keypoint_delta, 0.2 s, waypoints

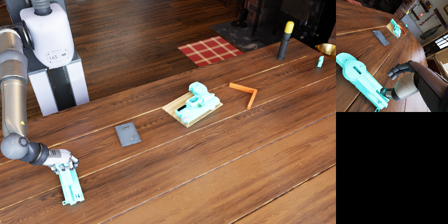R -327 786 600, -2 100 4, 90 1 43, 32, tips 12 17 105, 20 62 106, 5 62 105, -8 34 56. Base. Camera 884, 1 67 74, 100 -1 0

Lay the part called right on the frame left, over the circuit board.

R491518513498501498506500502t500499501m500500500r500500500 B500500500
